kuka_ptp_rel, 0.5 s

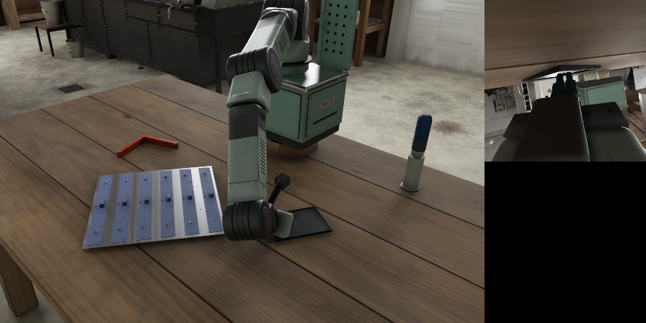R joints -27 92 19 42 -3 102 20, 341 265 21, -80 -25 -54, 29 -96 0, 6. Camera 975 748 609, -63 -61 -48, -70 72 0

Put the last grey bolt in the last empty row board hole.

PTP_REL {A1 1.27, A2 -4.84, A3 0.05, A4 6.36, A5 0.23, A6 -2.92, A7 0.41}
GRIP(0.1)
